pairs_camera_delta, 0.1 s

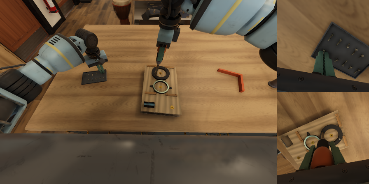R 100 -167 436, -1 51 86, 27 -83 49, 37. L -232 -134 618, 0 52 86, -88 41 -24, 2. Base. Camera 476, 0 -51 -86

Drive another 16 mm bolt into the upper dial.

R: position x=+0 y=+2 z=+4 rotation rx=-0.3 ry=-0.3 rz=+0.1 grip=-36 | L: position x=+0 y=-4 z=-6 rotation rx=-0.1 ry=+0.0 rz=+0.1 grip=-2 | base forward=+0 left=+0 turn_left=+0.0
